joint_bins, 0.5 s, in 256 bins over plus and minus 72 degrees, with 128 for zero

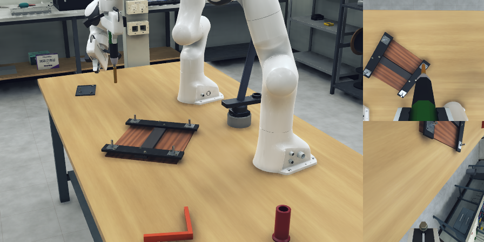R joints -48 -2 32 147 64 49 -37, 502 -403 189, 28 61 -74, 38 64 67, 3. L joints 30 18 24 89 -9 73 55, 481 -141 379, 2 0 -100, 1 -100 0, 30. Camera 909 1615 789, -34 -86 -39, -93 38 -1

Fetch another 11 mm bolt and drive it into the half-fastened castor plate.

136 138 131 129 150 149 171 1 129 130 128 129 127 125 130 1
